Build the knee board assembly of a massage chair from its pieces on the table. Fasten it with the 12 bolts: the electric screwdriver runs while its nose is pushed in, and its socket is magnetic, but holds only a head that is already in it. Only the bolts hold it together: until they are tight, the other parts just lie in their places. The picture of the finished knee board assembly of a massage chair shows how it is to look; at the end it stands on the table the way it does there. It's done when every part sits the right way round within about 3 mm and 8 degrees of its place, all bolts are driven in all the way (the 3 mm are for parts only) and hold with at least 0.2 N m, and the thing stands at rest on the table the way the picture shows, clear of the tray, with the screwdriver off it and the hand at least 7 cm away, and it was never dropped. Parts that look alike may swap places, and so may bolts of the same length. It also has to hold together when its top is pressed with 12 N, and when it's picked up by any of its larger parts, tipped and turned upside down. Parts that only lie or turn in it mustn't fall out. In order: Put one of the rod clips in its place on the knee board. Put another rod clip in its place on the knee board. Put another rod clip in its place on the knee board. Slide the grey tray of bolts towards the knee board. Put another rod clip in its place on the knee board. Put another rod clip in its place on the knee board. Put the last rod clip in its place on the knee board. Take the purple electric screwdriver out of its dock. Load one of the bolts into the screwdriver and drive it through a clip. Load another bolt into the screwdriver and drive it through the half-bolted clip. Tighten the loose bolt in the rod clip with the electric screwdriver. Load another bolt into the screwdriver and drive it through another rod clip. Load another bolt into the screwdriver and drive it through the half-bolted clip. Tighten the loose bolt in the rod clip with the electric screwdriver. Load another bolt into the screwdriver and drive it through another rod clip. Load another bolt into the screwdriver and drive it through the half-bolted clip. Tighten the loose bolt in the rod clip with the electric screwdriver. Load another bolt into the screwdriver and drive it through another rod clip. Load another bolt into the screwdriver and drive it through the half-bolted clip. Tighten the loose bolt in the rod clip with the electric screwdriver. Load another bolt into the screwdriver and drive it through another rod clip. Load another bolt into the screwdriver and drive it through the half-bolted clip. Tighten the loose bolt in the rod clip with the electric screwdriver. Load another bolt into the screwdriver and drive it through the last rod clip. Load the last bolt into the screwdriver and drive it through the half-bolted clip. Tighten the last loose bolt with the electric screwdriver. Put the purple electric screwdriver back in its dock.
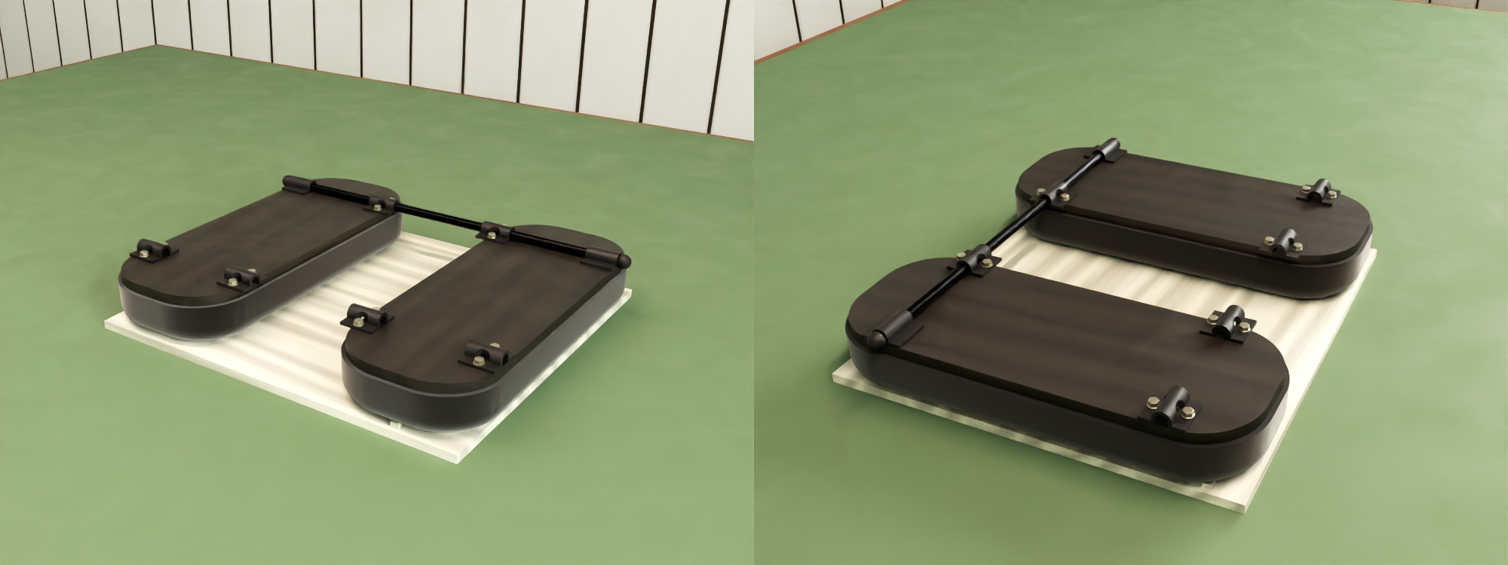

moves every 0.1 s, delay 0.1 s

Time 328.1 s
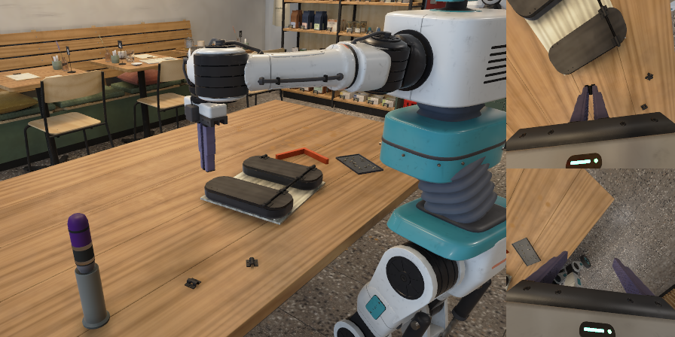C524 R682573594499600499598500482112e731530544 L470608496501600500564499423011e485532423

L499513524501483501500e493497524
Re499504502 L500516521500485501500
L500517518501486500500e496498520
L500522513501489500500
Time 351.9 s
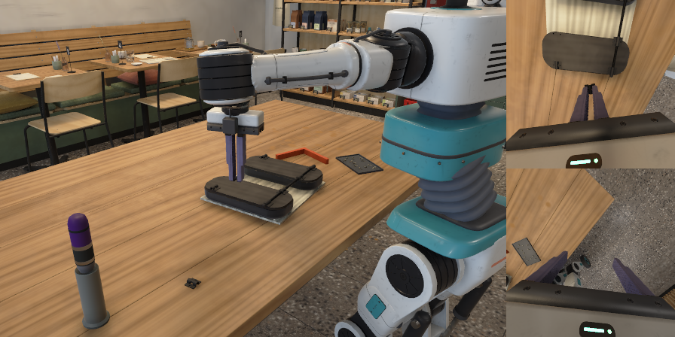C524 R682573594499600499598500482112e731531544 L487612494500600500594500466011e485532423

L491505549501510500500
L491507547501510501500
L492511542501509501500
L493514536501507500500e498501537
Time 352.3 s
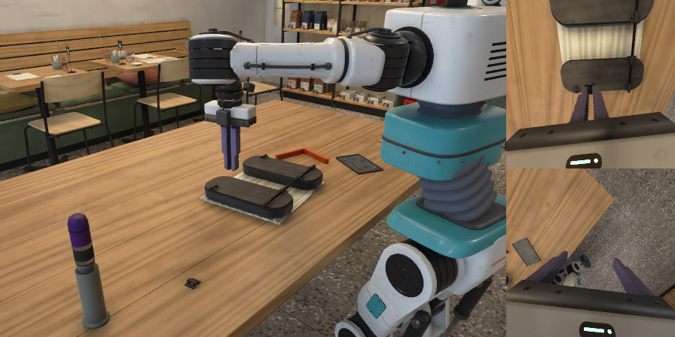C524 R682573594499600499598500482112e731531544 L483614513501600500589499454011e481530440

L494516528501505500500
L495516520
L497514510
L498511504
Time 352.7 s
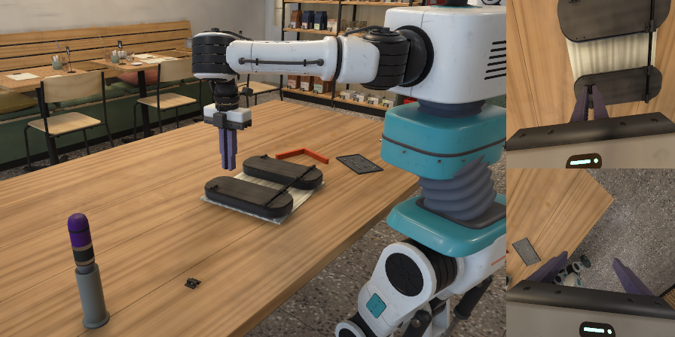C524 R682573594499600499598500482112e731530544 L481622526501600500585500447011e481532454

L499506501
hold
hold
hold
hold
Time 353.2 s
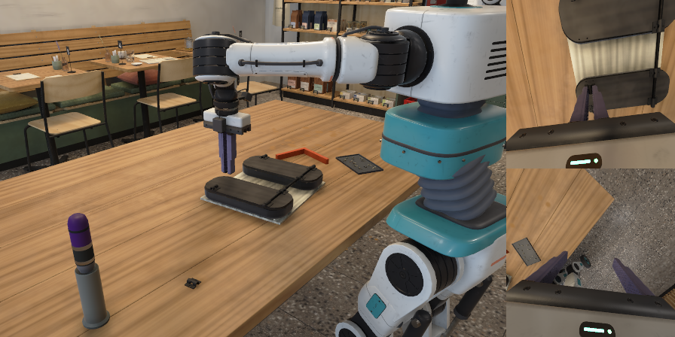C524 R682573594499600499598500482112e731530544 L480624527500600501585500447011e481533455

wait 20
L502503502
L503507506499500501500
L504509507
L505510506
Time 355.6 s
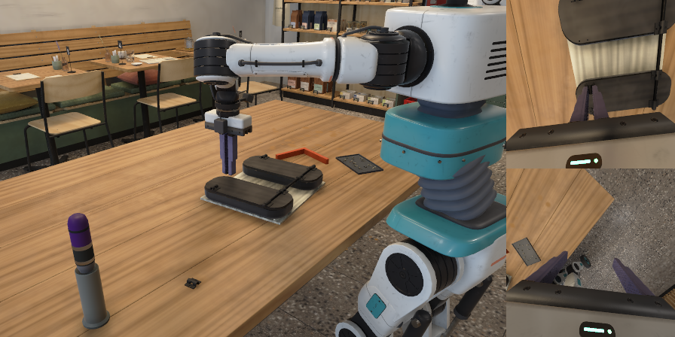C524 R682573594499600499598500482112e731530544 L481626529500600500585500447011e481534458

L502509504
L501508502
L500505500
hold
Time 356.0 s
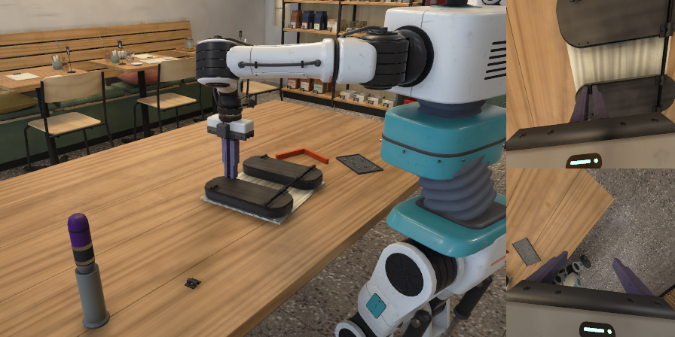C524 R682573594499600499598500482112e731530544 L482630530500600500585500447011e481535459

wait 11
L500500500500500500514
L500500500500500500509
hold
hold
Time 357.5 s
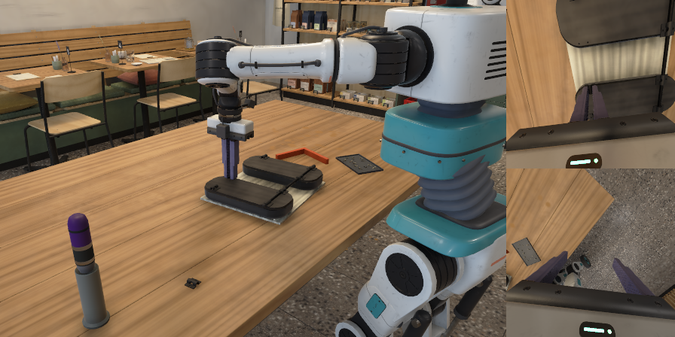C524 R682573594499600499598500482112e731530544 L482630529500600500585500447011e481536459

hold
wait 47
L500500500500500500504
L501494500
L501486499
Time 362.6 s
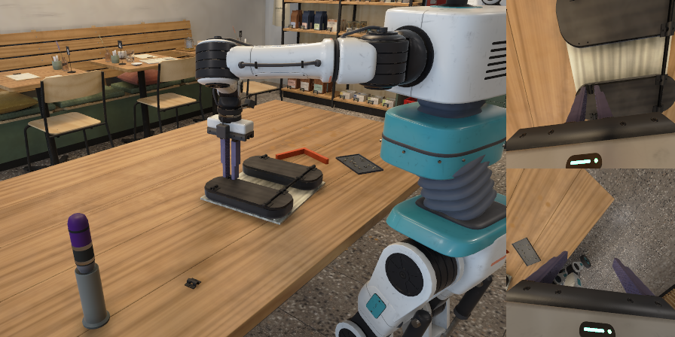C524 R682573594499600499598500482112e731530544 L482629529500600500585500447020e481535459

L499479490500503500500
L496475476500507500500
L495477466500511500500
L495483461499515499500
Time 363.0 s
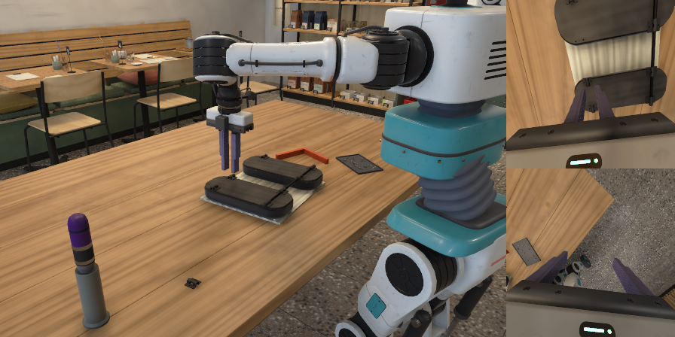C524 R682573594499600499598500482112e731530544 L481620523499600500581501441024e481532448

L494488460499517499500
L493491460500518500503
L493493459499518500500
L493494459499518500500
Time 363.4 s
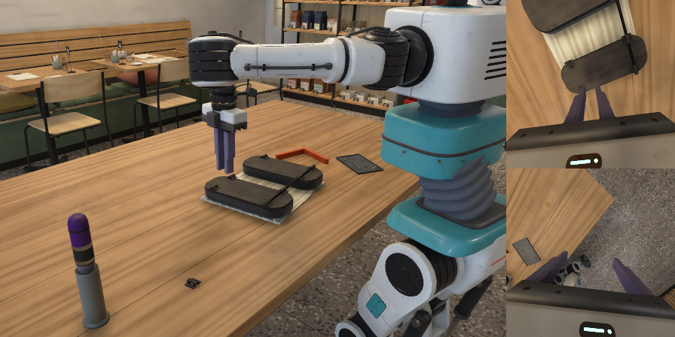C524 R682573594499600499598501482112e731530544 L479615505499600501563501422024e483531429

L493496459499517500500
L493497459500517499503
L493498459500518499494
L492499460499518500500
